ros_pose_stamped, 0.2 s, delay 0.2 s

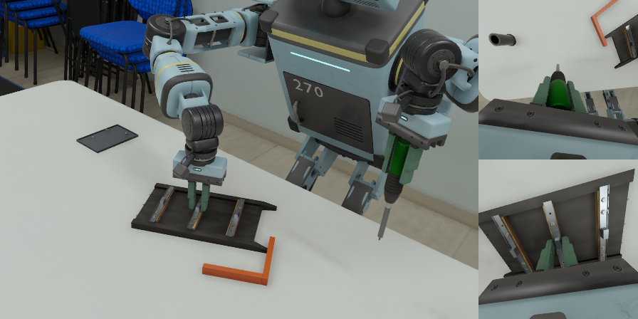R 543 -51 797, 0 0 -100, 46 -89 0, 17. L 470 345 1031, 2 0 -100, -33 -94 0, 31. Base. Camera 1244 572 1461, -70 -51 -50, -63 77 8
right_pose: {position: {x: 0.5427, y: -0.0509, z: 0.7968}, orientation: {x: 0.971, y: 0.238, z: -0.002, w: 0.001}}
right_gripper: {position: 0.0170}
left_pose: {position: {x: 0.4695, y: 0.3451, z: 1.0311}, orientation: {x: -0.986, y: 0.169, z: -0.009, w: 0.000}}
left_gripper: {position: 0.0311}
base: {forward: 0.0000, left: 0.0000, turn_left: 0.000}

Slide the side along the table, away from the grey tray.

right_pose: {position: {x: 0.5427, y: -0.0511, z: 0.7970}, orientation: {x: 0.971, y: 0.238, z: -0.001, w: 0.001}}
right_gripper: {position: 0.0115}
left_pose: {position: {x: 0.4693, y: 0.3450, z: 1.0320}, orientation: {x: -0.986, y: 0.169, z: -0.009, w: 0.000}}
left_gripper: {position: 0.0000}
base: {forward: 0.0000, left: 0.0001, turn_left: 0.000}
